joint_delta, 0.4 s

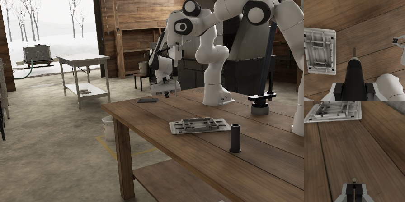R joints -84 15 49 157 59 49 27, 383 -428 89, 27 76 -59, 92 -39 -9, 2. L joints 38 29 27 84 -16 68 48, 423 -241 318, 5 -2 -100, -34 -94 0, 31. Camera 1280 1202 523, -42 -87 -24, -89 45 -6

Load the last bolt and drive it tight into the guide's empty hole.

R504625545503597546385498 L500499500500501501500469
